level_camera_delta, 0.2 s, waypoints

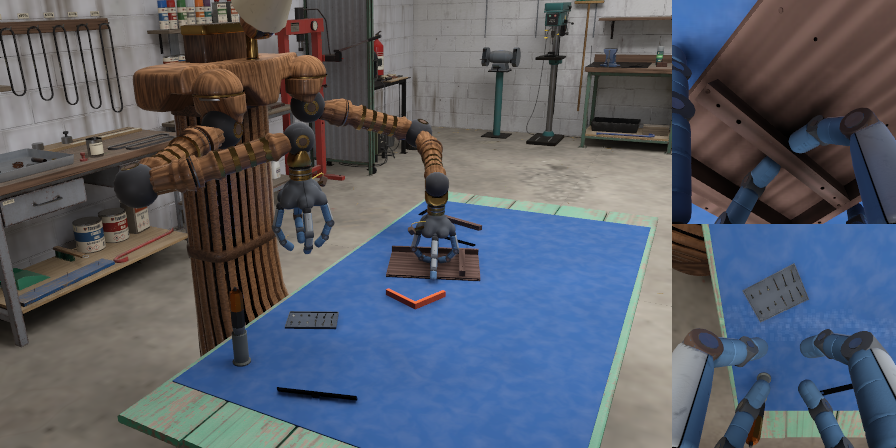R -104 598 1554, 0 100 0, 25 0 -97, 56, tips 0 -38 178, 38 0 179, 0 38 179, -37 0 179. L 316 852 1984, 0 100 1, -98 0 18, 21, tips 0 21 163, 131 0 170, 0 -19 162, -131 0 169. Base. Camera 866, -1 33 94, 100 3 0

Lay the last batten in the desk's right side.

R500500500500500500499t500500500i500500500m500500500r500500499 L500500500500500500507t500502500i511500491m500496500r488500491 B500500500
